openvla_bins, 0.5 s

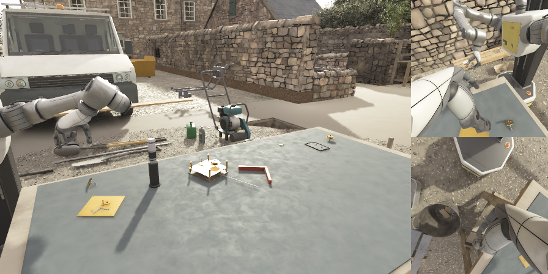R -769 217 791, 39 71 -58, 3 63 78, 1, tips 16 38 134, 17 64 135, 7 47 80, -11 44 71. L -474 20 916, -14 76 63, 87 -21 45, 54, tips 11 -2 134, 16 -98 135, 7 -47 80, -11 -44 71. Base. Camera 549, -1 -94 -33

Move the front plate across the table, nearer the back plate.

128 128 128 128 128 128 4 128 128 128 128 128 128 128 128 128 128 128 128 142 145 126 123 124 125 83 130 119 121 128 136 122 128 128 128 128 128 128 128 128 128
